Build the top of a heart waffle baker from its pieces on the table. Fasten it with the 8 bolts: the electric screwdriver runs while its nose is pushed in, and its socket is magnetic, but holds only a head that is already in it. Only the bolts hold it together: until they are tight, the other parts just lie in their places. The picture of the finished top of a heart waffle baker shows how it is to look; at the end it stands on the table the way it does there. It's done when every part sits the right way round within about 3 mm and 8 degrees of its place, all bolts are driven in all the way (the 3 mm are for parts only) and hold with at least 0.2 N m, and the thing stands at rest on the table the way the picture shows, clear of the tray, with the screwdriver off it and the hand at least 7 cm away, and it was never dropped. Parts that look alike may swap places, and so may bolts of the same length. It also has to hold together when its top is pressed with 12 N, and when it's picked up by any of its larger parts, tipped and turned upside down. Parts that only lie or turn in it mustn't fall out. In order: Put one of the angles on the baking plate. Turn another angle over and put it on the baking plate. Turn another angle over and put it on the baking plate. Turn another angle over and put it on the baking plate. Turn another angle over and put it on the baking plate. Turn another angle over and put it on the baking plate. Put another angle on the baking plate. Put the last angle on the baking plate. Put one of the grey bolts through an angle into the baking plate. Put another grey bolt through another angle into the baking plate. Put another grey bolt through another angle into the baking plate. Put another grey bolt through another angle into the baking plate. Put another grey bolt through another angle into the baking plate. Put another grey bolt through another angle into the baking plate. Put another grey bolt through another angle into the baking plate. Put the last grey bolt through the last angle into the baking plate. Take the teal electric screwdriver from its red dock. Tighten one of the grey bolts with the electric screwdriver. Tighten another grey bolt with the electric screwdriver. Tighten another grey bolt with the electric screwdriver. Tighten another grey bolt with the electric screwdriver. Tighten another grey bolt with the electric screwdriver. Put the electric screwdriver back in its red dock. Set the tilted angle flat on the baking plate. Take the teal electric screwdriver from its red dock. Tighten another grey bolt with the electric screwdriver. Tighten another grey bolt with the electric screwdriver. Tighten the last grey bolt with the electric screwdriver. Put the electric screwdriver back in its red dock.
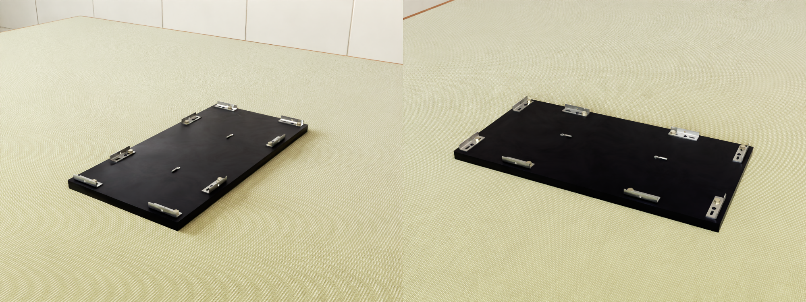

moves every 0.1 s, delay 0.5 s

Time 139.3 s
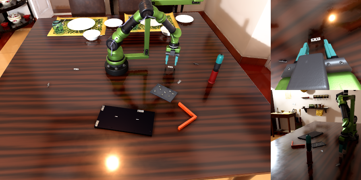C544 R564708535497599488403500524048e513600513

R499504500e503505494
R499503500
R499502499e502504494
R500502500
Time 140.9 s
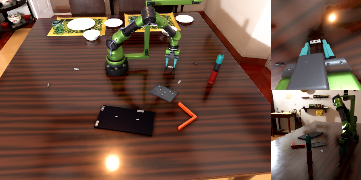C544 R563713535497599488403500524046e517606505

hold
hold
hold
hold
hold
hold
hold
hold
R500500500500500500476
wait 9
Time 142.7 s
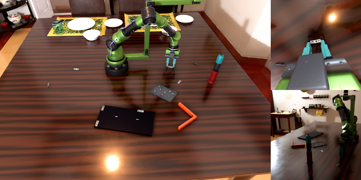C544 R563713535497599488403500524035e517606506

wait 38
R500498500
R500496500
R499489498
R498481495500498500500
R496480488501493500500
R492484478502487500500
R489490469502482500500
R486496463502479500500
R485499460502477500500e474496477
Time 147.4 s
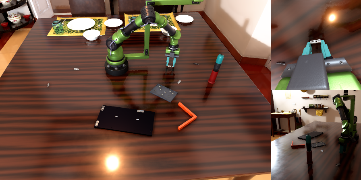C544 R563711534497599488403500524035e515604506

R484500460502476501500
R484500460502476501500
R484501461502477501500
R485501461502477501500
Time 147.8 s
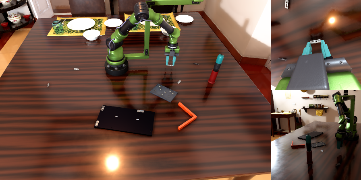C544 R561703527499599490400500510035e505598501

R484501461501476501500e476505480
R484500461502476502500
R484500461503476504500
R484500461506476507500
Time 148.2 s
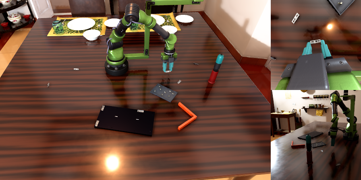C544 R554703509502600493403500474035e493597491

R482499461509476511500
R480499462511476516500
R478498462511476520500
R478498461509476522500
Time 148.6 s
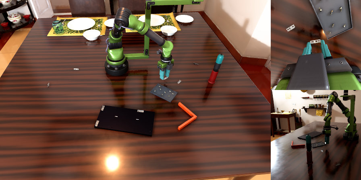C544 R546703490502600498421500438035e482599482

R479498459508475524500
R479498457506475525500
R480496456503476524500
R481494455500475524500
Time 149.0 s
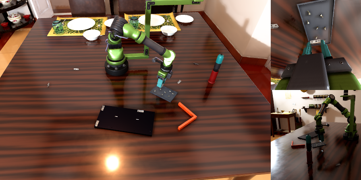C544 R539703474488599507445500417035e480606473

R481494454498475525500e531518507
R482495454496475525500
R484495454494475525500
R486494456492477523500
